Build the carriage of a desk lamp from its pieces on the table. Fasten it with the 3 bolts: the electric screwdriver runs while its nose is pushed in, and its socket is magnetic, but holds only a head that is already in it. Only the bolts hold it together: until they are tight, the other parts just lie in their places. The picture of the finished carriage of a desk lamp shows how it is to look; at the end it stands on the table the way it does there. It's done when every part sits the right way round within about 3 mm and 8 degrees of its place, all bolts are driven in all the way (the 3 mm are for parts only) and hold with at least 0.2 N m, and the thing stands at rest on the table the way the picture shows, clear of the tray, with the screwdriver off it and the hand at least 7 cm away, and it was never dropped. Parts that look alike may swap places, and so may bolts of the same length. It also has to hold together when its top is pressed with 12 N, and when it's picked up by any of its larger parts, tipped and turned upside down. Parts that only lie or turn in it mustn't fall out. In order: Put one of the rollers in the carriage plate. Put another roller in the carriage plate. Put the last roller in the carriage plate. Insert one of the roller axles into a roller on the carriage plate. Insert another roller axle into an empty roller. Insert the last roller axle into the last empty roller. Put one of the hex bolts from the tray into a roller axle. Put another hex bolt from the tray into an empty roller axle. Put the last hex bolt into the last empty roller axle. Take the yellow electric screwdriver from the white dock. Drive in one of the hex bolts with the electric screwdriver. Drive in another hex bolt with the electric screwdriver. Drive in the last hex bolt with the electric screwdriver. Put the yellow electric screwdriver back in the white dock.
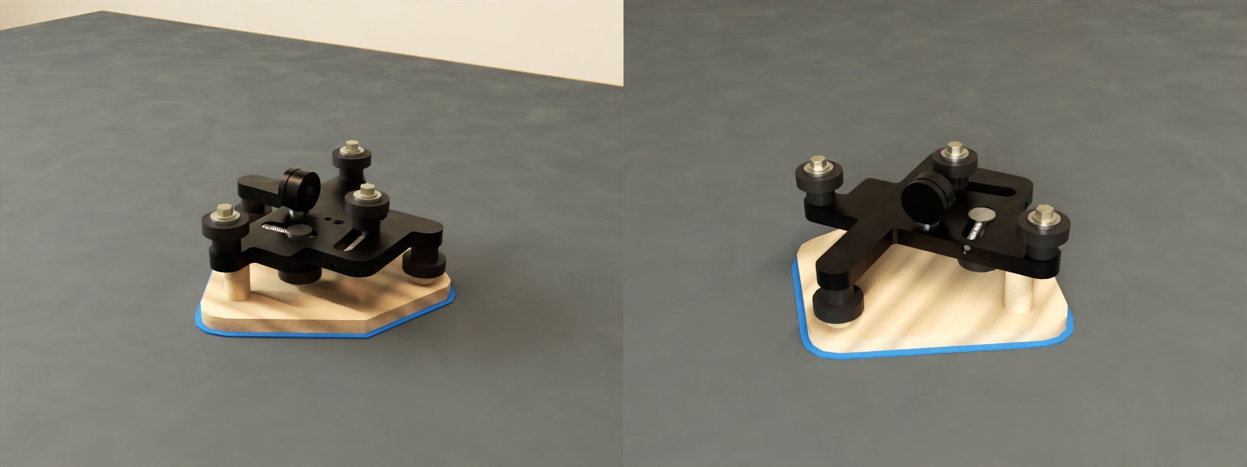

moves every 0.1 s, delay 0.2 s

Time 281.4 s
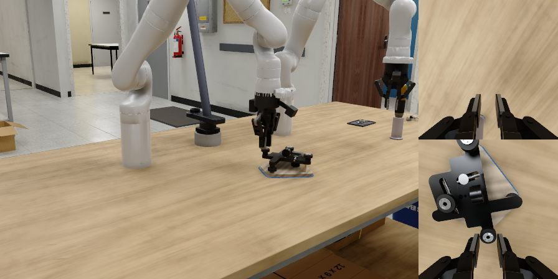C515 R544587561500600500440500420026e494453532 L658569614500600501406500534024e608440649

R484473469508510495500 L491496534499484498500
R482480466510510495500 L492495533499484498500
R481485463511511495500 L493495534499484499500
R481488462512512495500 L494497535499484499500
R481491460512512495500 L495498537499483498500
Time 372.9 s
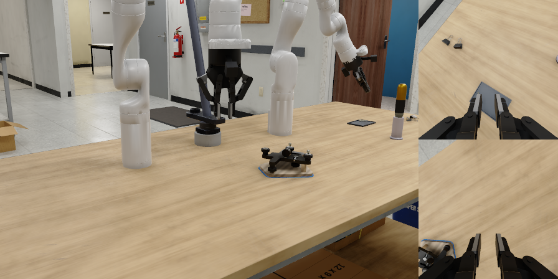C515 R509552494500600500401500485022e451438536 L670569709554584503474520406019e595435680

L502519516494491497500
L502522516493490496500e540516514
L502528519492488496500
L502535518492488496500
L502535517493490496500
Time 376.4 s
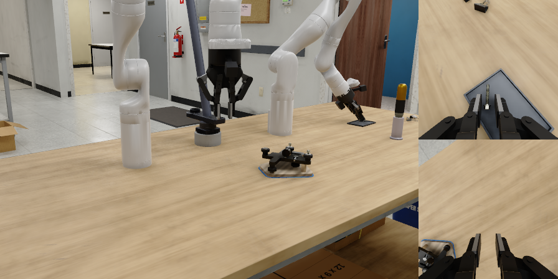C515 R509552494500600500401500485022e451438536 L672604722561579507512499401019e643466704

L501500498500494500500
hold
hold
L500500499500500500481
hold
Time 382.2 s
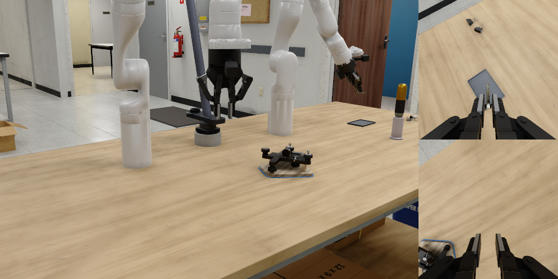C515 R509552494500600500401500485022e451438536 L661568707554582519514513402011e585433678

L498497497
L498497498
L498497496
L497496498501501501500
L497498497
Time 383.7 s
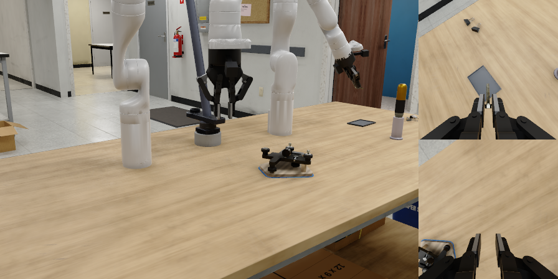C515 R509552494500600500401500485022e451438536 L658563701551584519510516402011e573432673

L486482487506502503500
L481482475506504506500
L481474479507504504500
L479481474505505507500
L480478474505505506500e468507507
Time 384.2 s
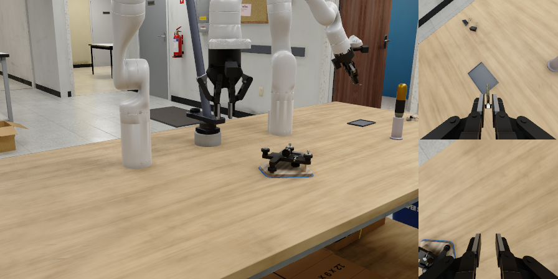C515 R509552494500600500401500485022e451438536 L653556696549584524506524403011e558433673

L477479471506505507500e474507500
L475479469507506507500e478506498
L475479468507506508500
L474480468506506509500
L472481465507507510500e503499507
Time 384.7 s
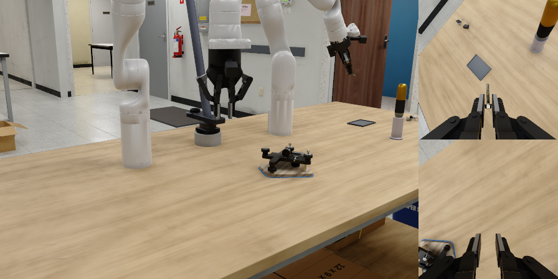C515 R509552494500600500401500485022e451438536 L640545681542586529494535407011e541437676

L470484461508508511500
L469486459508508511500
L468488459508508512500
L468490458508508512500
L467493457508508512500
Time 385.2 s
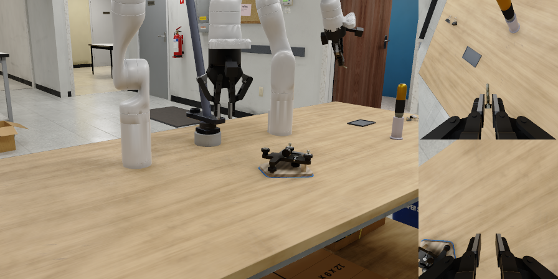C515 R509552494500600500401500485022e451438536 L625535662533587536475545414011e542437680

L467496457508508513500
L466500457507508513500
L466503457507508513500e581500465
L465505457507508513500
L465508458507507513500
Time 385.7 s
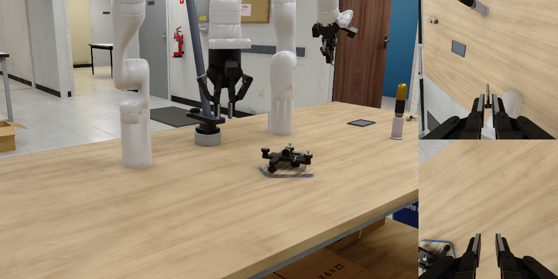C515 R509552494500600500401500485022e451438536 L607531639520588544453548426011e570432674

L465511457507508513500
L466514457506508513500
L466516458505508513500
L466517459505507512500
L466517460505507512500
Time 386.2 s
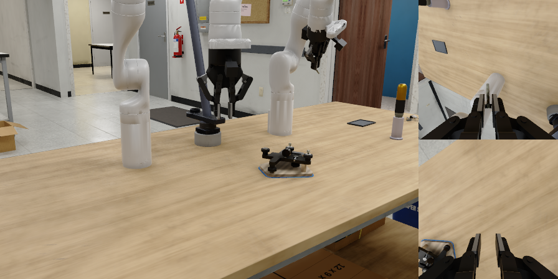C515 R509552494500600499401500485022e451438536 L589535616508585552433543440011e605440645

L466519461504507512500
L467521461504507513500
L469523461504507513500
L470525462503506512500
L470526463503506512500
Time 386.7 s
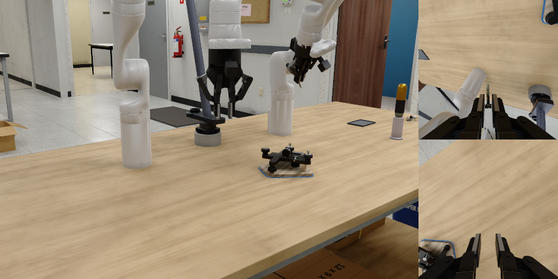C515 R509552494500600499401500485022e451438536 L572544594497581559417531454011e612459613

L470528463503506512500
L471530463502506512500e483544460
L471532463502506512500
L473534465502505511500
L476536467501504510500
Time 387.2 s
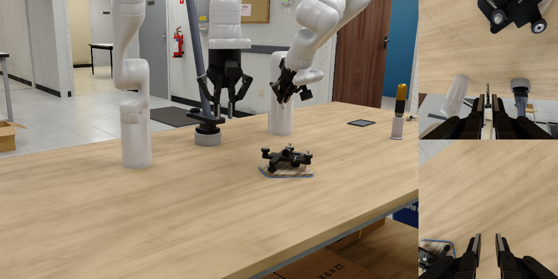C515 R509552494500600499401500485022e451438536 L556558574487575565407514466011e606482588

L481535474501504508500
L487531484500503506500
L493525492
L498517495
L499511499500500501500
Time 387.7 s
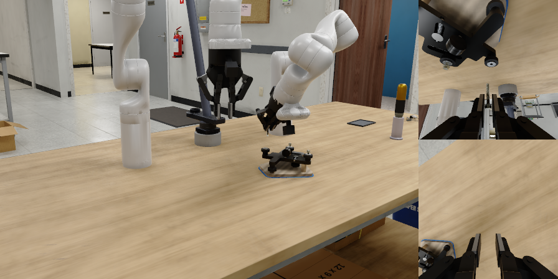C515 R509552494500600500401500485022e451438536 L544576559481570569403499474011e595507573

L500507500
L500504500
hold
hold
hold
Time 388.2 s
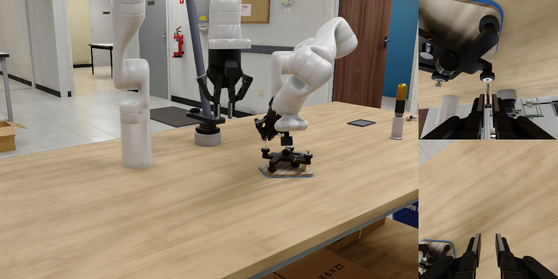C515 R509552494500600500401500485022e451438536 L544582558480570569403498474011e595511572

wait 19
L500502500
L500504500
L500504500
L500503500
hold
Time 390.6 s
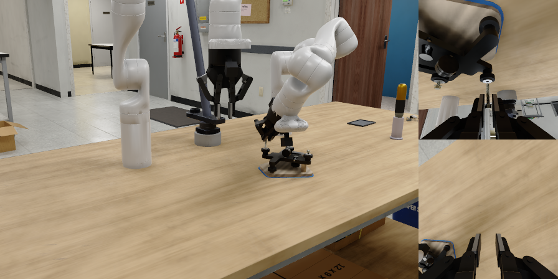C515 R509552494500600500401500485022e451438536 L544583558480570569403498474011e595511572

L501501500
L500501500
hold
hold
L499500500
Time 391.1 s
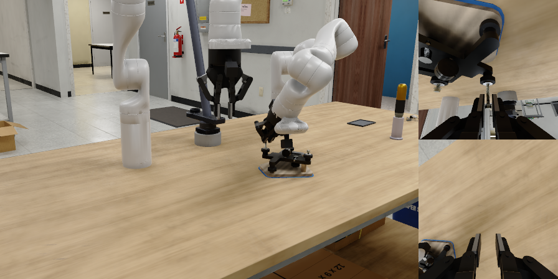C515 R509552494500600500401500485022e451438536 L544584558480570569403498474011e595512572

L500500500
L501501500
L501501500
L500501500
hold
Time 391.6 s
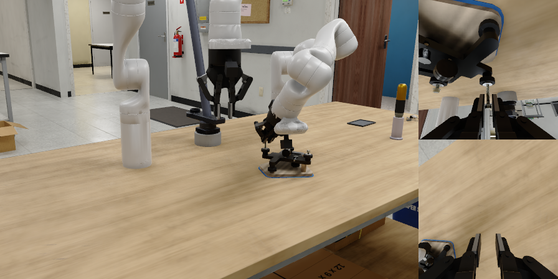C515 R509552494500600500401500485022e451438536 L544584558480570569403498474011e595512572

L500500499
hold
L500501500
L500503501
L500505501
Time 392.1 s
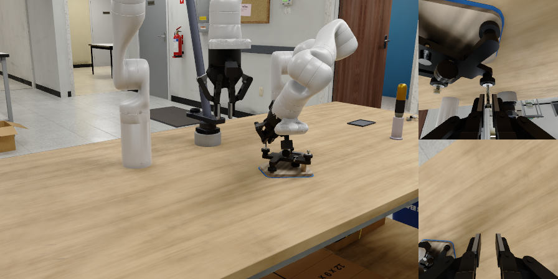C515 R509552494500600500401500485022e451438536 L544584558480570569403498474011e595512572

L500505500
L500505500
L500504500
L500503500
L500502499
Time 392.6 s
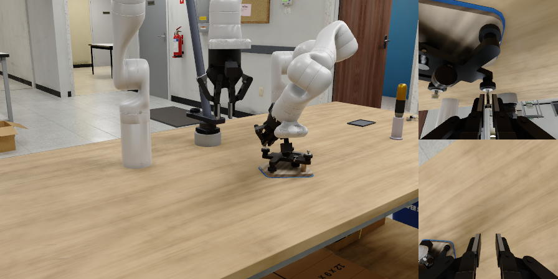C515 R509552494500600500401500485022e451438536 L544586558480570569403498474011e595513571

L500503499
L500503500
L499502501
hold
L500500500
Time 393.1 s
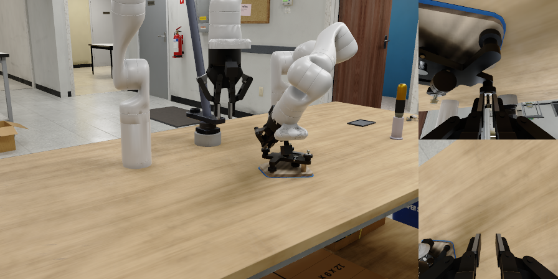C515 R509552494500600500401500485022e451438536 L544588558480570569403498474011e595514571

hold
hold
hold
hold
hold
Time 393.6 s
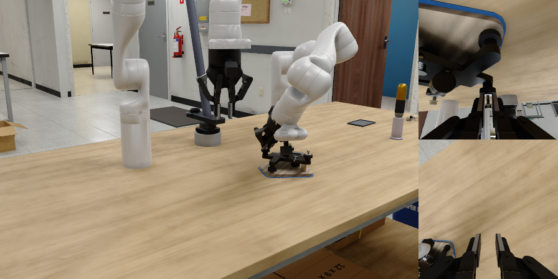C515 R509552494500600500401500485022e451438536 L544588558480570569403498474011e595514571

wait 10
L500500500500500500514
L500500500500500500511
hold
hold
hold
hold
hold
hold
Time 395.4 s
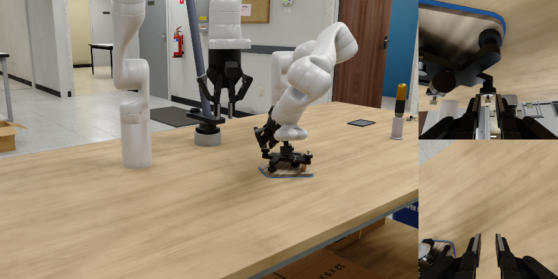C515 R509552494500600500401500485022e451438536 L544588558480570569403498474022e595514571

hold
hold
hold
hold
hold
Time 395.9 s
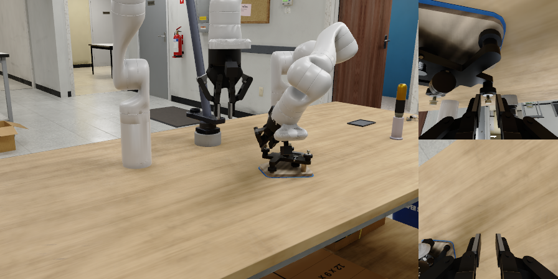C515 R509552494500600500401500485022e451438536 L544588558480570569403498474022e595514571

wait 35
L500494500e499492502
L502485501500500500531
L509480505499499498500
L518481511498497496500
L530483519496494494500
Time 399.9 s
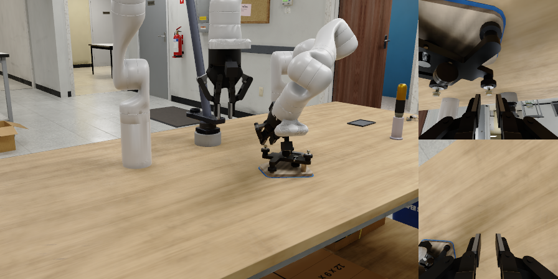C515 R509552494500600500401500485022e451438536 L544584559480570569403498474032e595512572

L538484525496493493500
L544486529495492492500
L545486530495491491500e537455541
L546486530495491491500
L545487530495491492500
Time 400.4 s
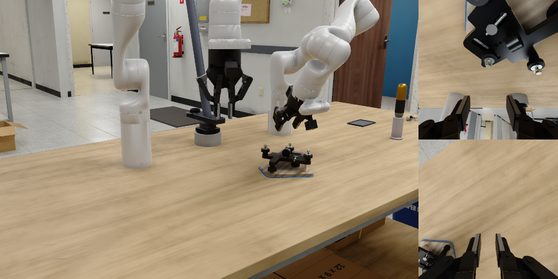C515 R509552494500600500401500485022e451438536 L562576571482577561408508463053e613493585

L545487530495491492500
L545487529495491492500
L545487529494490492500e514464552
L545487529494490492500
L545488529495490493500
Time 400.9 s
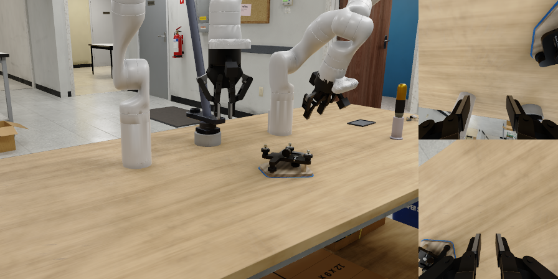C515 R509552494500600500401500485022e451438536 L587569587485585550418517446053e628471610

L546488529495490493500
L547487529494490493500e497472555
L547487529494490494500
L547487530494490494500
L547486531494490494500
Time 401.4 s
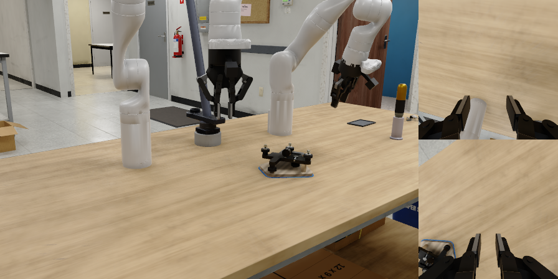C515 R509552494500600500401500485022e451438536 L611563604489592538432521429053e630455640

L546486530494489494500
L546488530495489494500
L546488529494489495500
L546488531494489495500e482490533
L546488532494489495500
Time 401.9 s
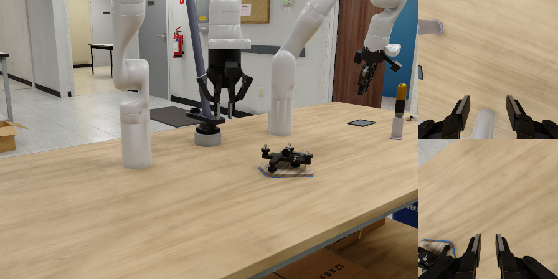C515 R509552494500600500401500485022e451438536 L636556620492596525450518415053e624445666

L545489531494489495500
L546490531493489496500
L546489529493489496500
L547489529493489497500e505507527
L546489529493489497500e512512531
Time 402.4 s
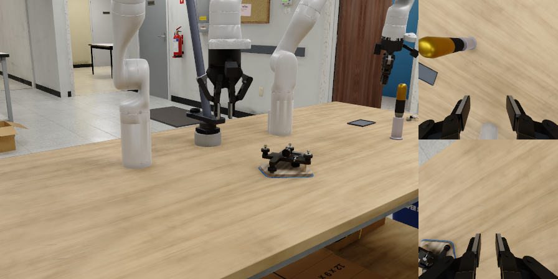C515 R509552494500600500401500485022e451438536 L661549637496599512470510405053e617442683

L539492527495490497500e515515532
L530496520496493498500
L520502513497495499500
L512506508498497499500
L505507503
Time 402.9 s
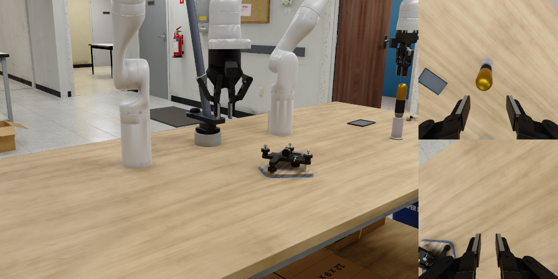C515 R509552494500600500401500485022e451438536 L681545651499600501487501401053e622448698

L501507501
L499504499500500500500
hold
hold
L500500500
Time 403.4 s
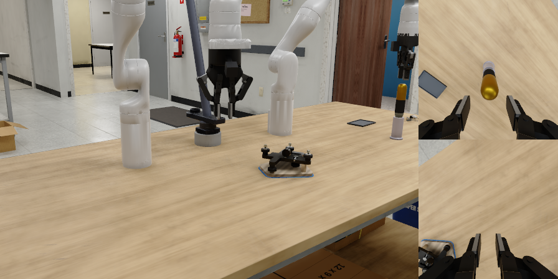C515 R509552494500600500401500485022e451438536 L683548652500600500489500401053e624449700

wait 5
L500504500
L500511499
L500519499
L499524500
L500523501
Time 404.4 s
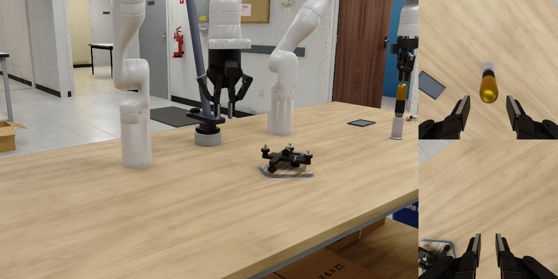C515 R509552494500600500401500485022e451438536 L683551652500600500488500401053e624450700

L500518500
L500512499
L500509500
L501506500
L500504500
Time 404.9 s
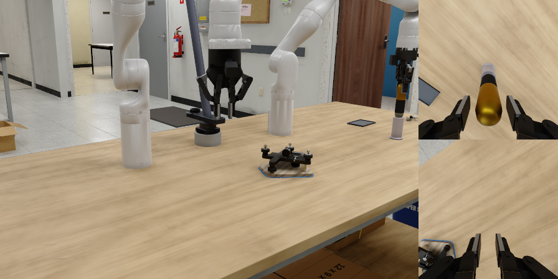C515 R509552494500600500401500485022e451438536 L683561652500600500488500401053e628453701

hold
L500500500
L500500500500500500460
L500500500500500500460
L500500500500500500460
L500500500500500500460
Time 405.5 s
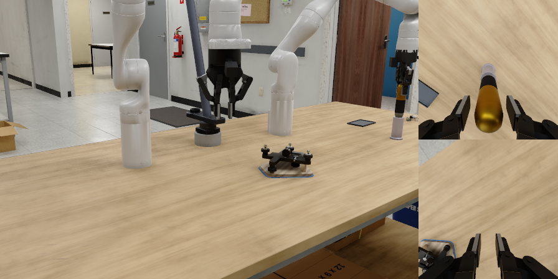C515 R509552494500600500401500485022e451438536 L683563652500600500488500401053e629453701

L500500500500500500467
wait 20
L500497500
L500489500
L500476500
L501460499
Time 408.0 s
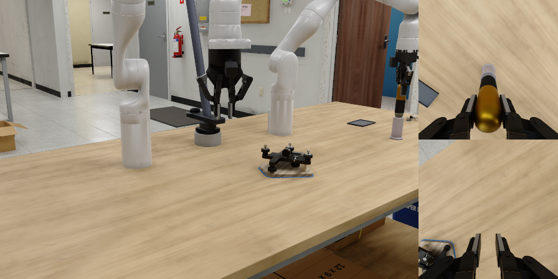C515 R509552494500600500401500485022e451438536 L683563652500600500488500401033e629453701

L501451499
L499451497
L492459492e484488489
L480468480
L469477470
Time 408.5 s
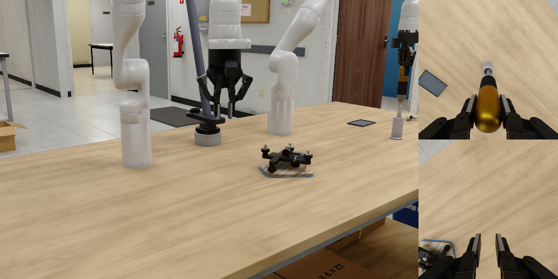C515 R509552494500600500401500485022e451438536 L683543651500600500488500401033e622449699

L463486464
L461493461
L460497460
L460499461
L460501461
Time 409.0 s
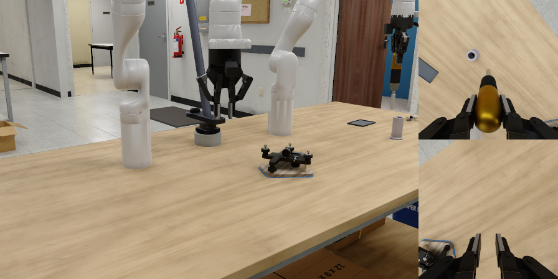C515 R509552494500600500401500485022e451438536 L667532635500600500489500401033e612441691

L460502462
L460502462
L460501462e493496480
L459502462
L459503462
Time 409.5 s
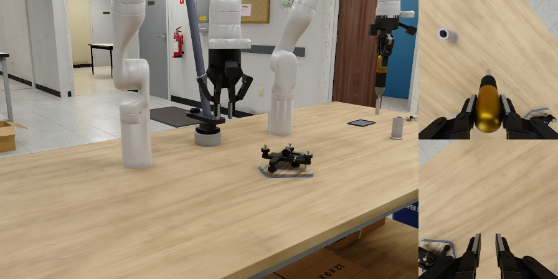C515 R509552494500600500401500485022e451438536 L646533614500600500489500401033e607438681

L460503462
L460502462
L459501462
L459501462
L460503463
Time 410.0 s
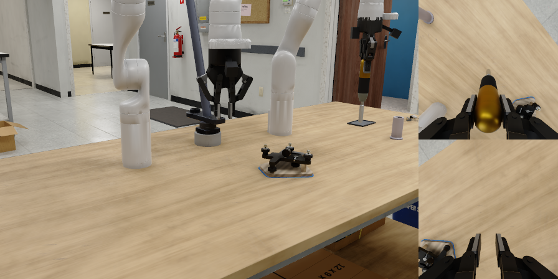C515 R509552494500600500401500485022e451438536 L624535593500600500489500401033e608438669

L459503463
L458503462
L458502462
L458501462
L457501462
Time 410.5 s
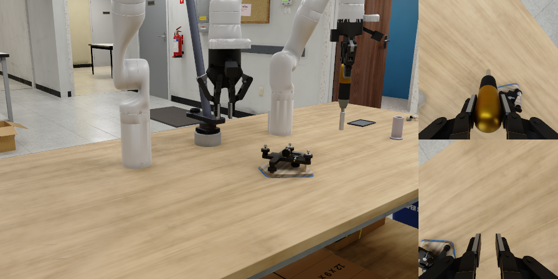C515 R509552494500600499401500485022e451438536 L602537573500600500489500401033e612442649

L457502463e486513456
L460504465
L468506470
L477508478
L486509487
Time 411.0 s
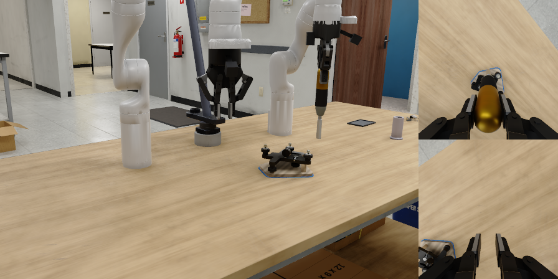C515 R509552494500600500401500485022e451438536 L580538552500600500488500401033e608449625

L494508493
L498507498
L500504500
hold
hold
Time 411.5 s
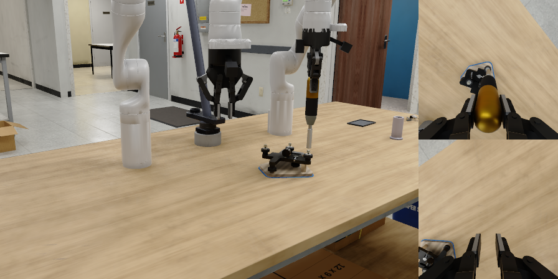C515 R509552494500600500401500485022e451438536 L573544545500600500488500401033e605453617

hold
hold
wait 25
L500500500
L500501501
L500501502
